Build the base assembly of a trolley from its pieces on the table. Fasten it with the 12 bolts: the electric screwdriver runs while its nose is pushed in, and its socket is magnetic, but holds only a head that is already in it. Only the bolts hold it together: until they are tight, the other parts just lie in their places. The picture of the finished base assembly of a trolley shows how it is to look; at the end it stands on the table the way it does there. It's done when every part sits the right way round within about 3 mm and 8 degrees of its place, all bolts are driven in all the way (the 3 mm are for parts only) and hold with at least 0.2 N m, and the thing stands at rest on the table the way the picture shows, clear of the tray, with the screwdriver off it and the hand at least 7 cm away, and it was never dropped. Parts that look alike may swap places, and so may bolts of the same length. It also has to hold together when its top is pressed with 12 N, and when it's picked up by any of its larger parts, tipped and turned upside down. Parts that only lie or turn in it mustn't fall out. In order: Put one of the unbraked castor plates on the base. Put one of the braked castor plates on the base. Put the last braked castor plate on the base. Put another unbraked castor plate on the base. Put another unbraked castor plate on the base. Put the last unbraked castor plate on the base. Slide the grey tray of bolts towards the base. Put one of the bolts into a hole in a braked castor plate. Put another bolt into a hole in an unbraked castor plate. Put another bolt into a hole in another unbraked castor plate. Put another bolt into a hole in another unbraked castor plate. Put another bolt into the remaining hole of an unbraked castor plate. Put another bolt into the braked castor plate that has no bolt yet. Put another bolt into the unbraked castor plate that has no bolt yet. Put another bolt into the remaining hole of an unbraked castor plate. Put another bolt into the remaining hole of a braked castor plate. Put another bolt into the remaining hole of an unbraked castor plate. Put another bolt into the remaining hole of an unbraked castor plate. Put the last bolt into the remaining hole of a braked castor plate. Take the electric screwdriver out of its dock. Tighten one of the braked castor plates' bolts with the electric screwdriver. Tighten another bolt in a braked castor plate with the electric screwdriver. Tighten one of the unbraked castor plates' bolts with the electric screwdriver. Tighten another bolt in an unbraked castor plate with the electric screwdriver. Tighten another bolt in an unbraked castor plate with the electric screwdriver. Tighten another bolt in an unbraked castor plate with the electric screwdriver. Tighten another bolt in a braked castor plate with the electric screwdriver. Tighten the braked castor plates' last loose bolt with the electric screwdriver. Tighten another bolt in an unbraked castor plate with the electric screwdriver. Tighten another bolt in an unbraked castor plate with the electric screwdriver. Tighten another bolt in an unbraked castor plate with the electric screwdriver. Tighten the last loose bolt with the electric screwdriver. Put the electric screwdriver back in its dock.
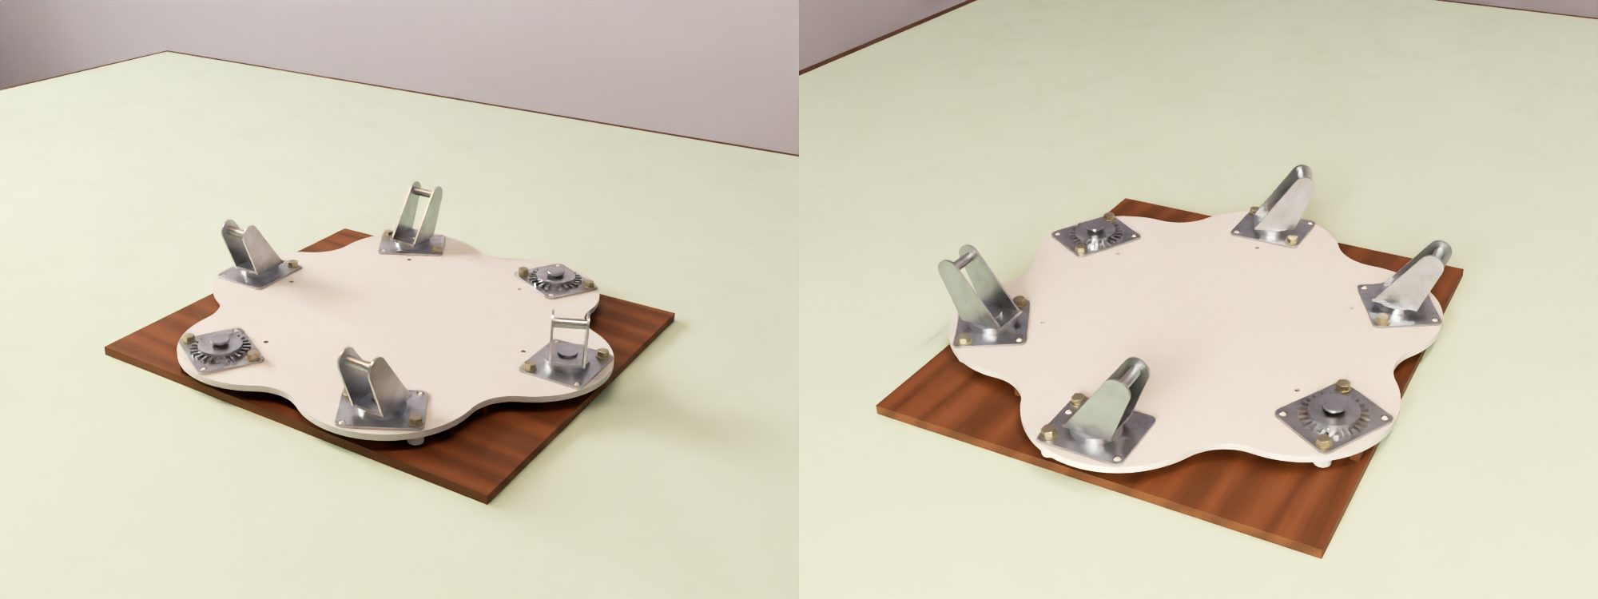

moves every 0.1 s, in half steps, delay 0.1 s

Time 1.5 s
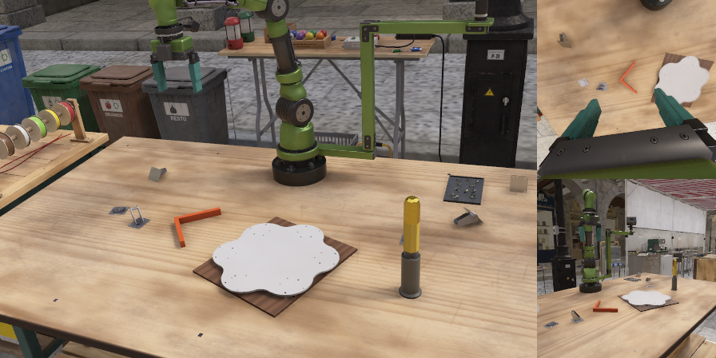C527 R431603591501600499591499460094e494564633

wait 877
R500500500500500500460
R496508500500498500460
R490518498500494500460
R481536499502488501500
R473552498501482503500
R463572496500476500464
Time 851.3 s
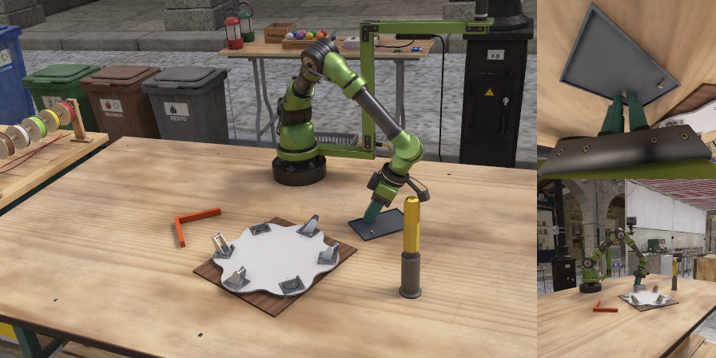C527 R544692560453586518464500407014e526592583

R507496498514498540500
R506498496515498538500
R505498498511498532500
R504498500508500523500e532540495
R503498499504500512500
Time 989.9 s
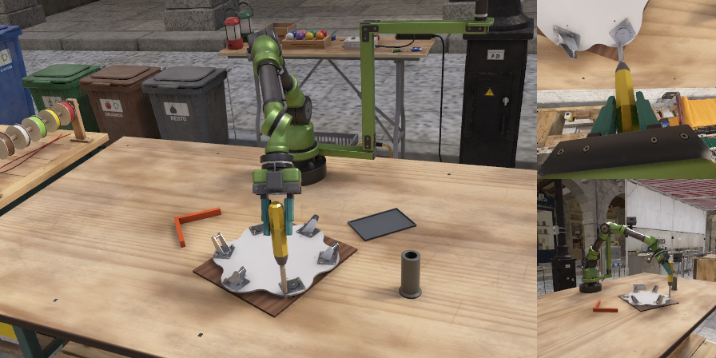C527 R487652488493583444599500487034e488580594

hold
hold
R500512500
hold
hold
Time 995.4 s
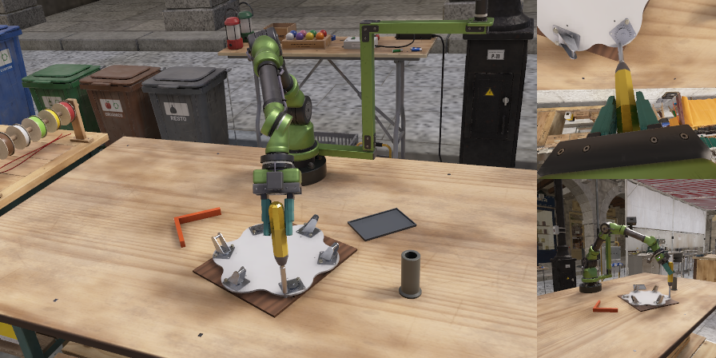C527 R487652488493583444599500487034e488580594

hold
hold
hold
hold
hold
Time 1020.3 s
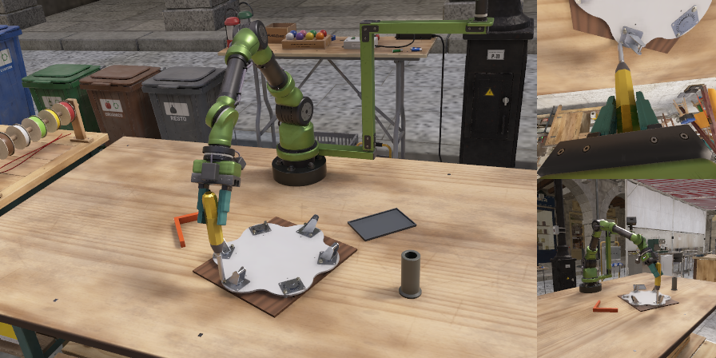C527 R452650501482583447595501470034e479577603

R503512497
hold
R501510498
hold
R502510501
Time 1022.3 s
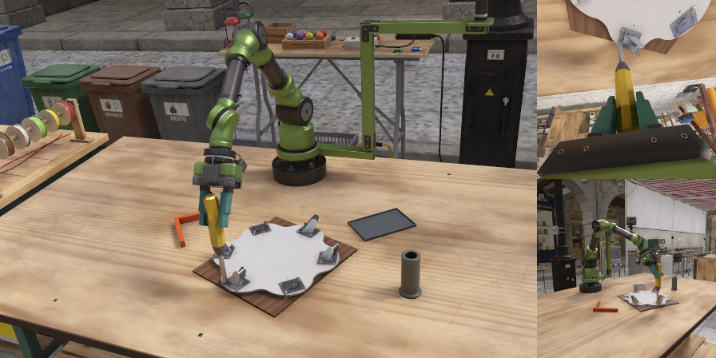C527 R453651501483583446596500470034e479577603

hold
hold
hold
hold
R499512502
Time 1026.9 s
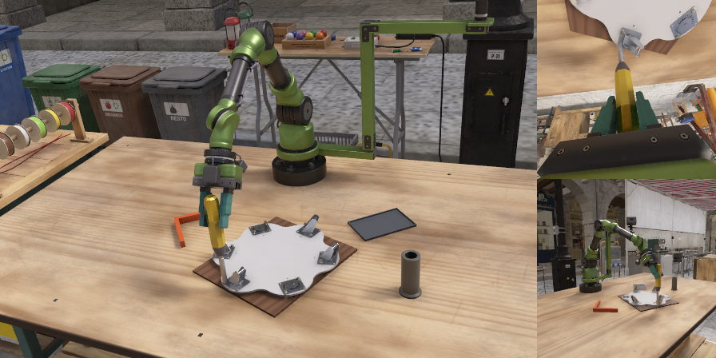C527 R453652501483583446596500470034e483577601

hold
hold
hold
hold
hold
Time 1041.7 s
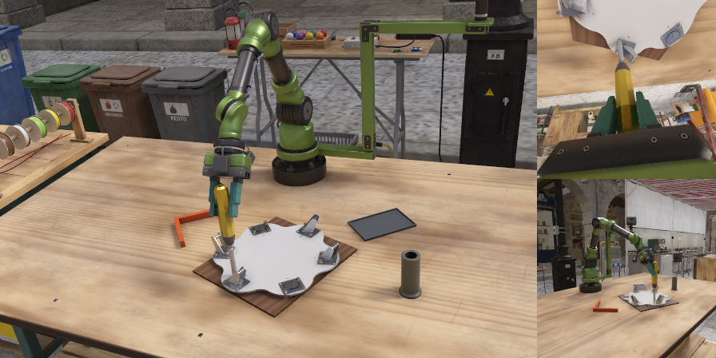C527 R458649507484582445596500472034e486572608

R502502507
R503502508
hold
R503502503
hold
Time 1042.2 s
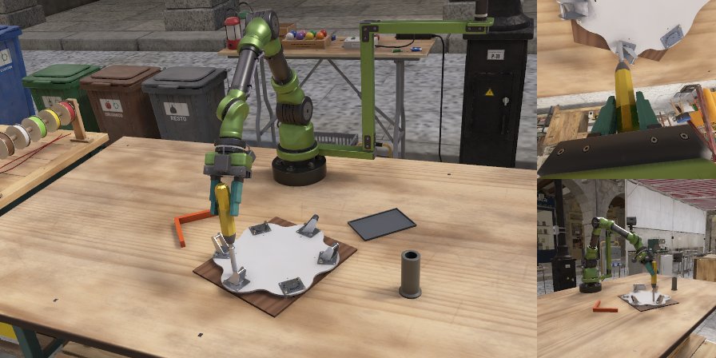C527 R458649508484582445596500472034e487572608

R501502503
R500498500
R500494500
R497490492
R494486487
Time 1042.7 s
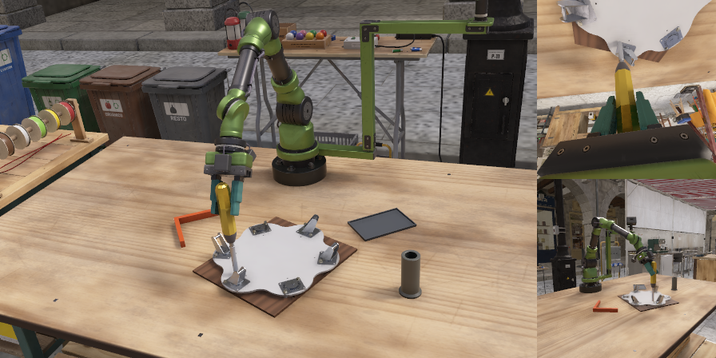C527 R458649508484583446596500472034e487572608

R495486490
R498488495
hold
hold
R500496500
hold
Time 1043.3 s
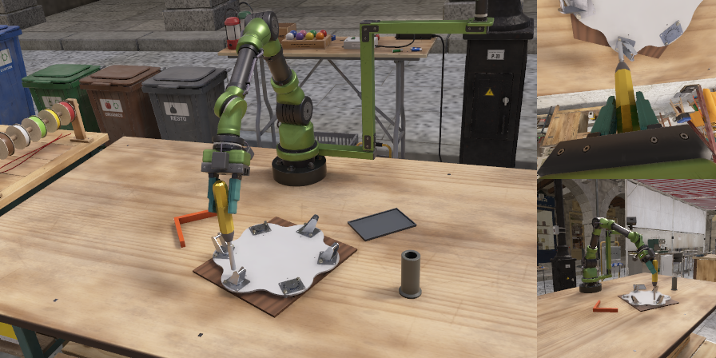C527 R458647506484582446596500472034e487572608

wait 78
R502500501
R502508501
R499516502
R499518502
R500516500
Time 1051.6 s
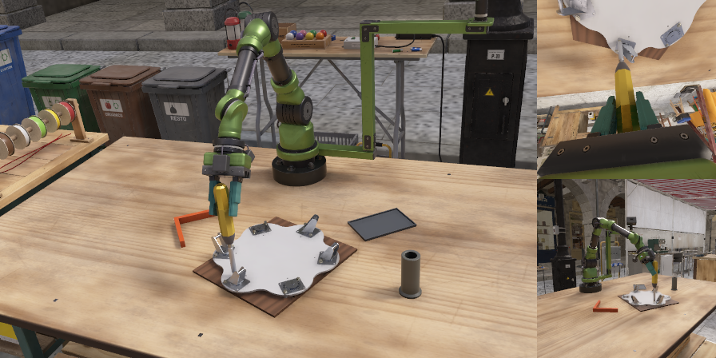C527 R458649506484582445596500472034e486573607

R502514501
hold
hold
R502510501
R503510499
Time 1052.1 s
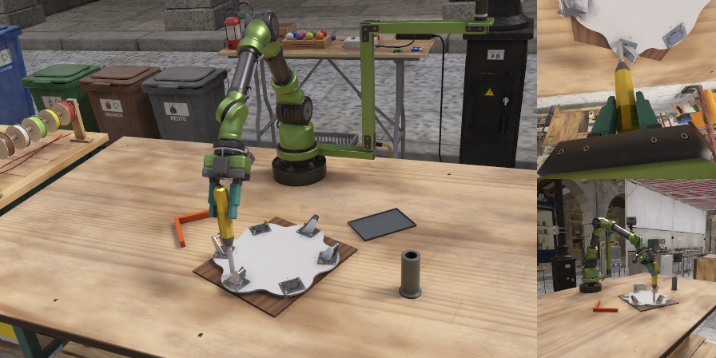C527 R458650507483582446596501472034e487573607

hold
R501508498
hold
hold
R500510500
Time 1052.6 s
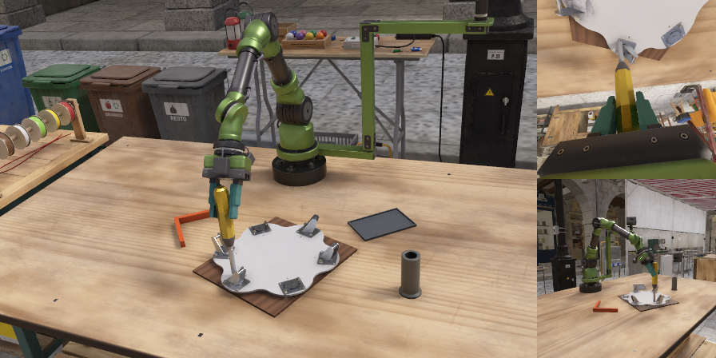C527 R458650506484582445596500472034e486573607

R500508500
R500510500
hold
hold
R499508502
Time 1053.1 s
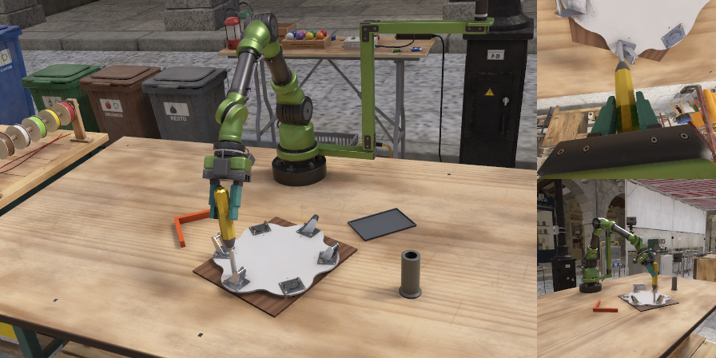C527 R458651506484582446596500472034e486573606

R499510502
hold
hold
hold
hold
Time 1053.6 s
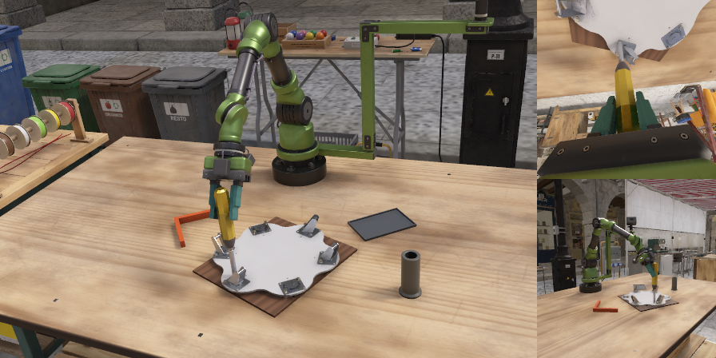C527 R458651506484582445596500472034e486573607

R500510500
hold
hold
R499510502
hold
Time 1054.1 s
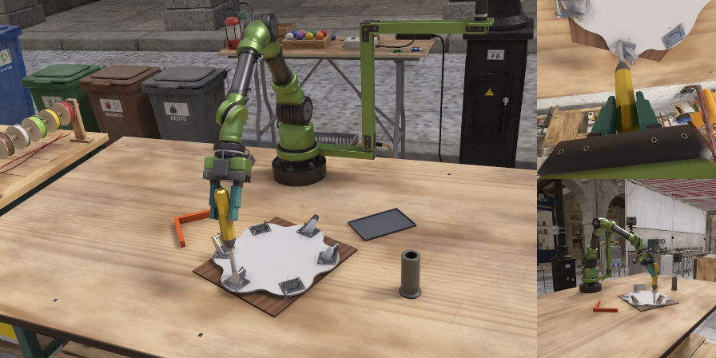C527 R458651506484582445596500472034e486573606

hold
hold
hold
R500510500
hold
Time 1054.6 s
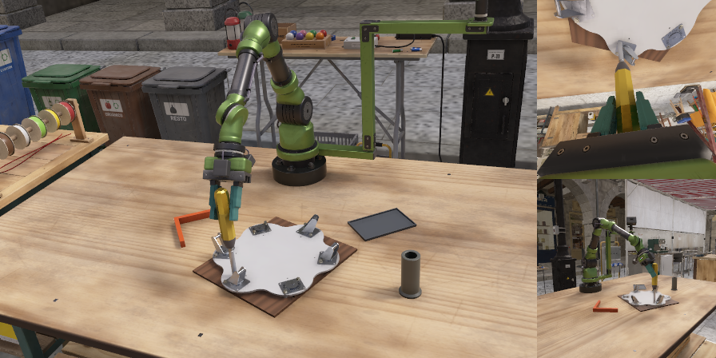C527 R458651506484582445596500472034e486573606

hold
hold
R499510502
hold
hold
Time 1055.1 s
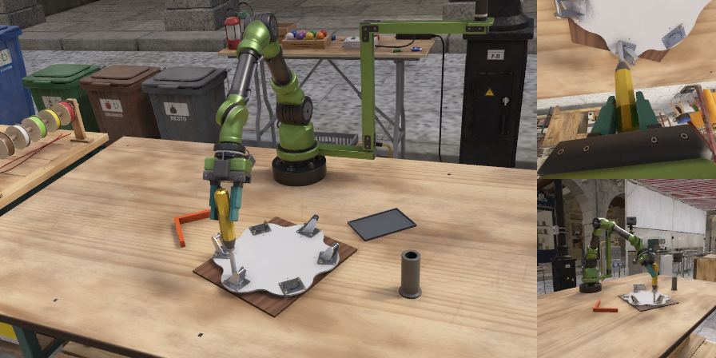C527 R458652506484582445596500472034e486573606

R500510500
hold
hold
hold
hold
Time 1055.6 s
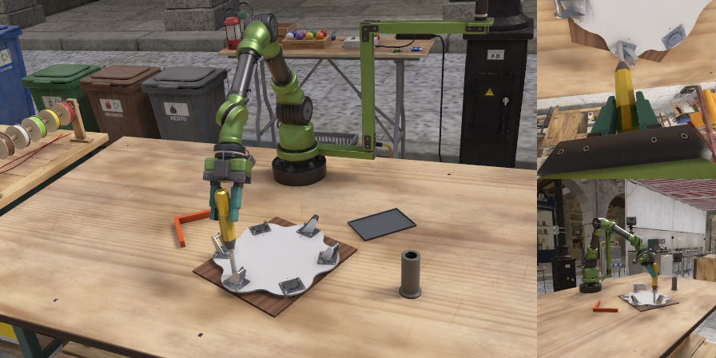C527 R458652506485582445596500473034e486573606

R497510501
hold
Re516500491
hold
hold
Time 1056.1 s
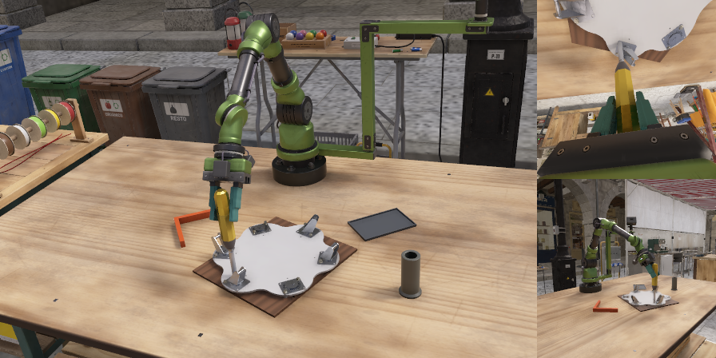C527 R458652506484582445596500472034e488573606

hold
hold
hold
hold
hold
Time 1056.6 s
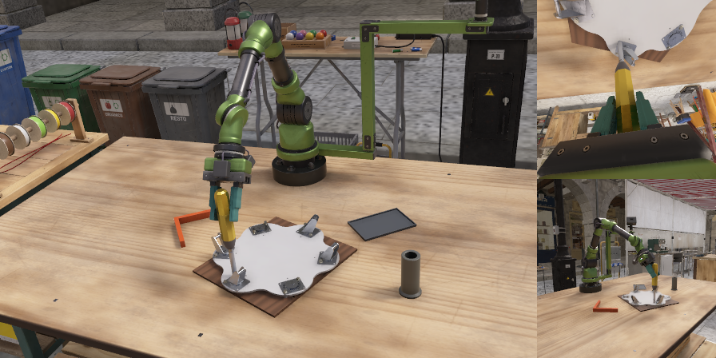C527 R458652506484582445596500472034e488573606

hold
hold
hold
hold
hold
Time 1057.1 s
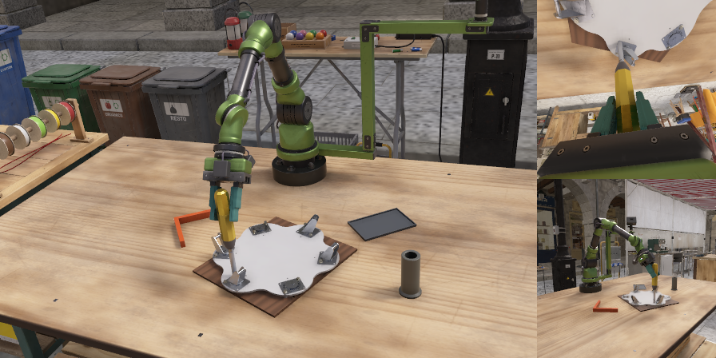C527 R458652506484582445596500472034e488573606

hold
hold
hold
hold
hold
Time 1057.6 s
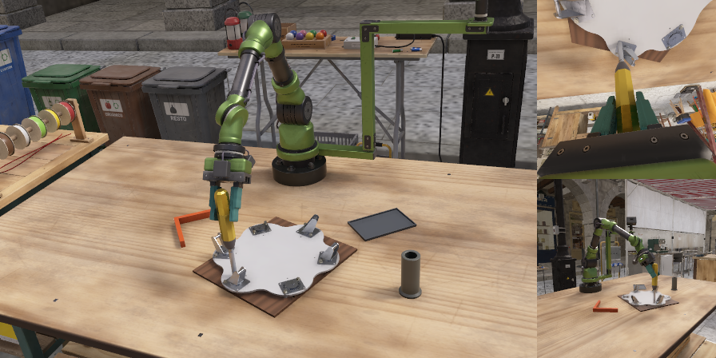C527 R458652506484582445596500472034e488573606

hold
hold
hold
hold
hold
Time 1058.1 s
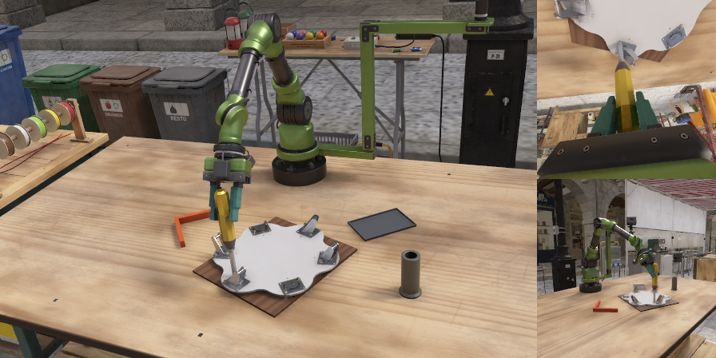C527 R458652506484582445596500472034e488573606

hold
hold
hold
hold
hold
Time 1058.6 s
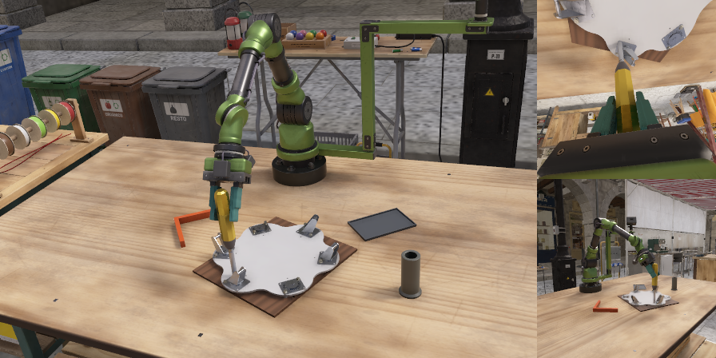C527 R458652506484582445596500472034e488573606

hold
hold
hold
hold
hold
hold
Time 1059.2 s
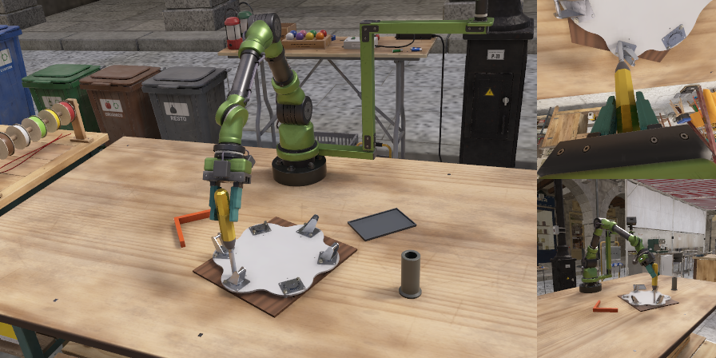C527 R458652506484582445596500472034e488573606

hold
hold
hold
hold
hold
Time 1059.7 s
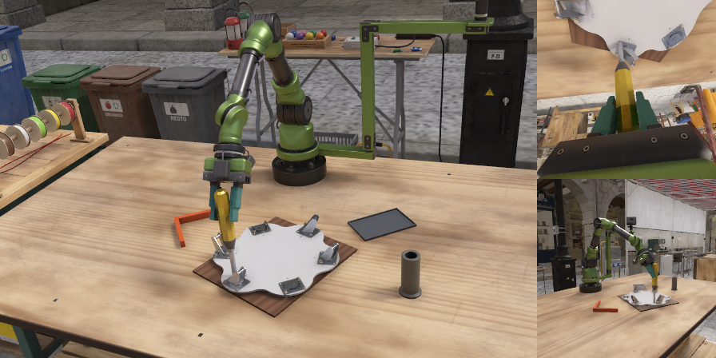C527 R458652506484582445596500472034e488573606

hold
hold
hold
hold
hold
hold
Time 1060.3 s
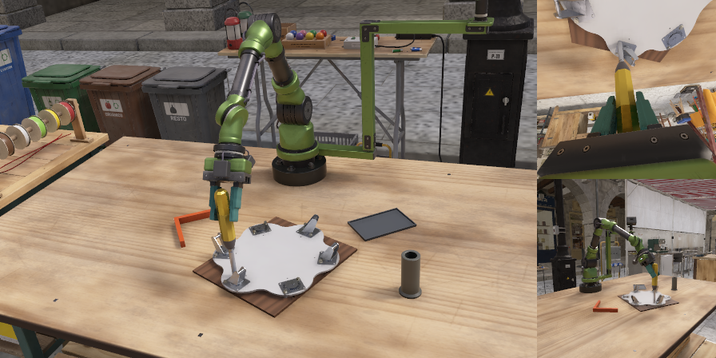C527 R458652506484582445596500472034e488573606

hold
hold
hold
hold
hold
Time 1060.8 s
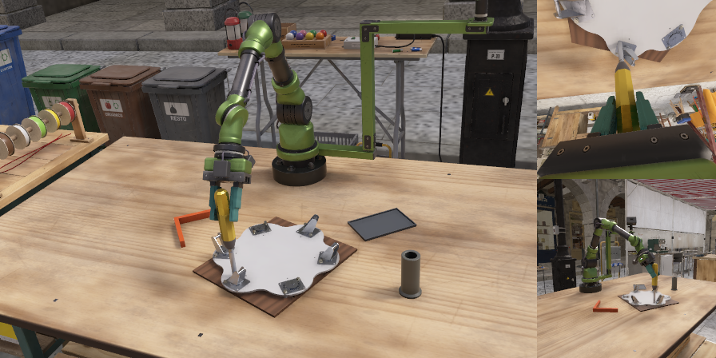C527 R458652506484582445596500472034e488573606

hold
hold
hold
hold
hold
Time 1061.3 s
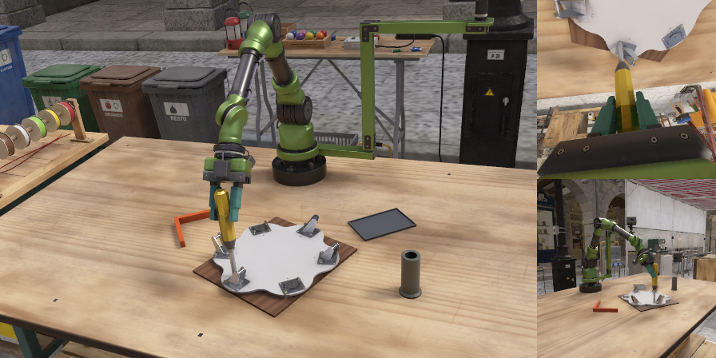C527 R458652506484582445596500472034e488573606

hold
R500506500
R500502500
R499494504
R495484507
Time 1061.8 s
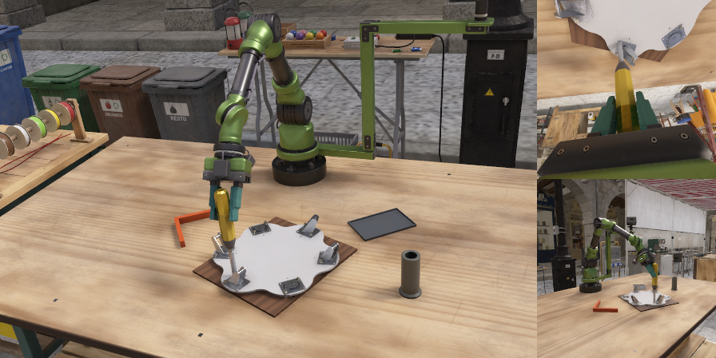C527 R458651506484582445596500472034e488573606

R488474519500504500500
R477466536502506501500
R466478553501508503500
R457488565499510502500
R459496568500510500500
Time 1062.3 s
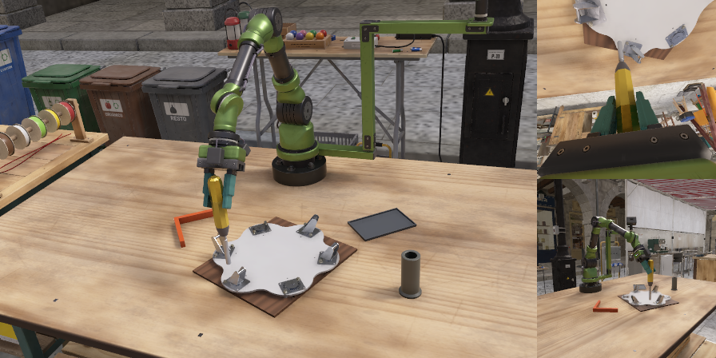C527 R452646515481582446594500467034e490569615

R466500560500508500500
R476504544500506500500
R485504526
R493502512
R497500503
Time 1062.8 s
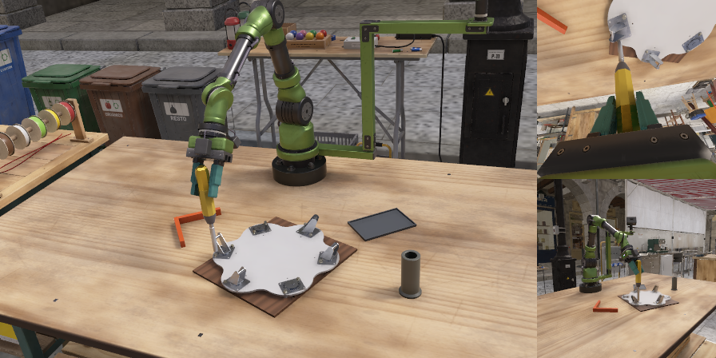C527 R445647527478582447593500462034e490567620

hold
hold
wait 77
R500502500
R500508500
R500514500
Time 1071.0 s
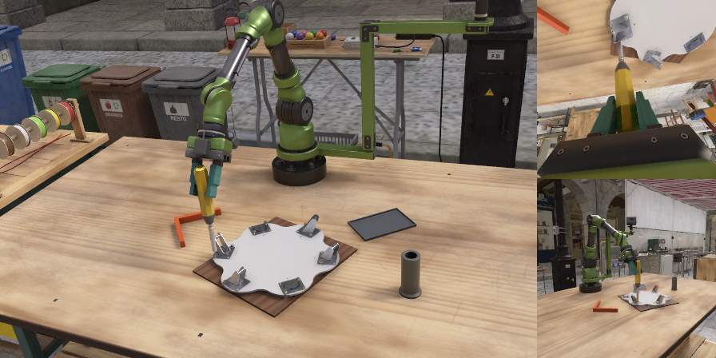C527 R445647527478582447593500462034e490567620

R500516500
R500516500
R499516502
R499514502
hold
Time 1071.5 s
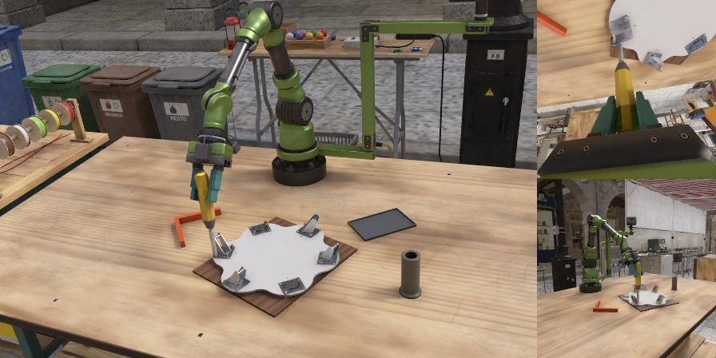C527 R445650527479582446593499462034e489567619

hold
hold
R498510499
hold
hold
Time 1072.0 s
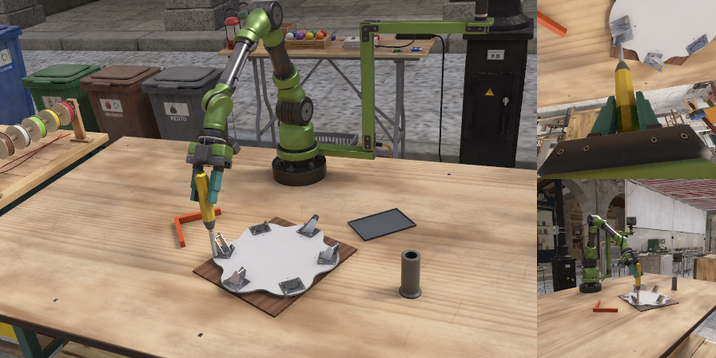C527 R445651527478582447593500462034e489568619

R500510500
hold
hold
hold
R499510502
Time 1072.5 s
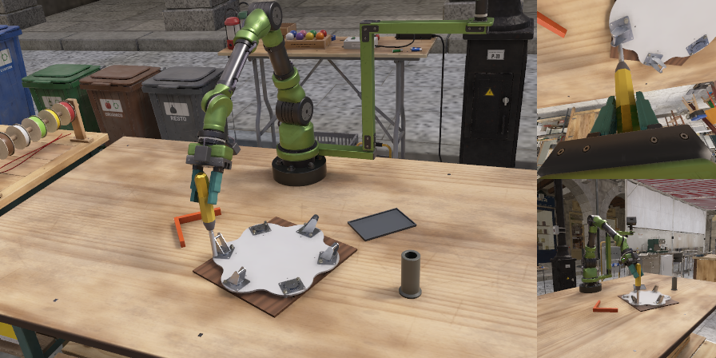C527 R445651527478582447593500462034e489568618

hold
hold
hold
hold
R499510502
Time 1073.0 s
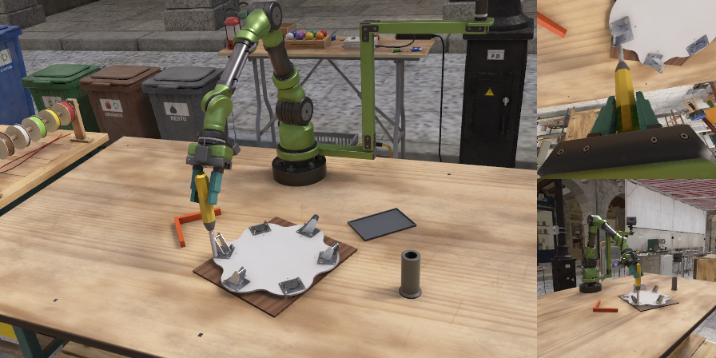C527 R445651527479582447593500462034e489568618

hold
hold
R500510500
hold
hold
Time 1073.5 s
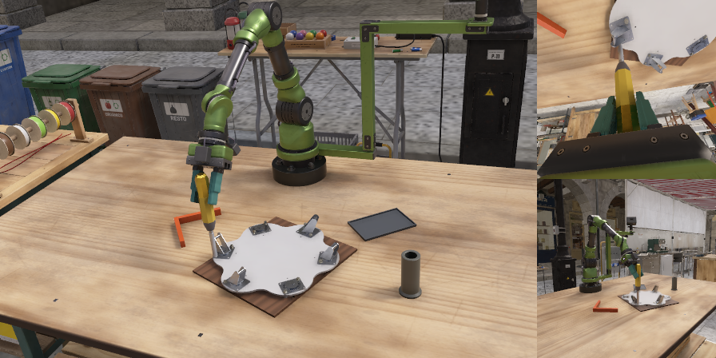C527 R445651527478582447593500462034e489568618

hold
hold
hold
R499510502
hold
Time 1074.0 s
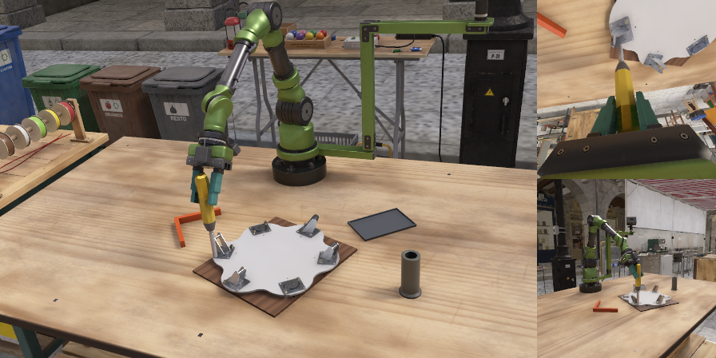C527 R445652527478582447593500462034e489568618

hold
hold
hold
R500510500
hold
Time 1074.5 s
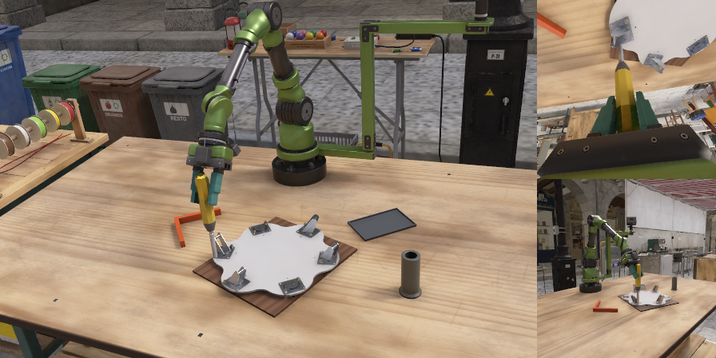C527 R445652527478582447593500462034e489568618

hold
hold
R497510501500504500500
hold
hold
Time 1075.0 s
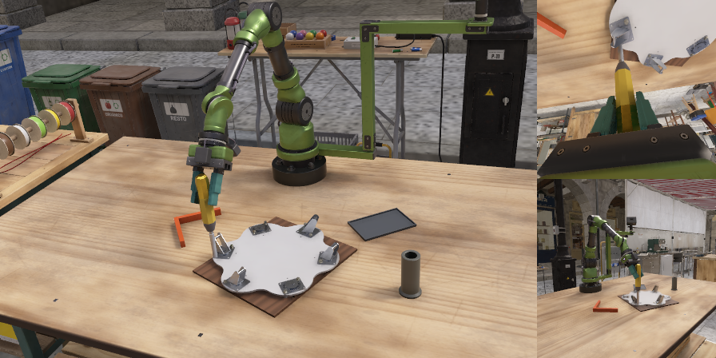C527 R445652527478582447592500462034e489568618

R499510502
hold
hold
hold
hold
